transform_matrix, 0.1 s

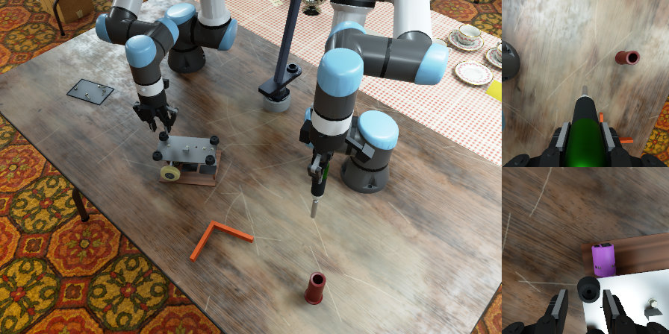R 437 -95 905, -1 2 -100, -49 87 2, 37. L 381 441 1102, 0 0 -100, 96 27 0, 31. Camera 925 739 1859, -46 -43 -78, -68 73 0
right matrix: -0.869 -0.495 -0.009 0.437 -0.495 0.869 0.015 -0.095 0.000 0.018 -1.000 0.905; gripper: 0.037
left matrix: -0.267 0.964 -0.003 0.381 0.964 0.267 -0.004 0.441 -0.003 -0.004 -1.000 1.102; gripper: 0.031

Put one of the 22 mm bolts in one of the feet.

right matrix: -0.869 -0.495 -0.011 0.433 -0.495 0.869 0.014 -0.124 0.003 0.018 -1.000 0.925; gripper: 0.033
left matrix: -0.268 0.964 -0.003 0.381 0.964 0.268 0.000 0.441 0.001 -0.002 -1.000 1.103; gripper: 0.001
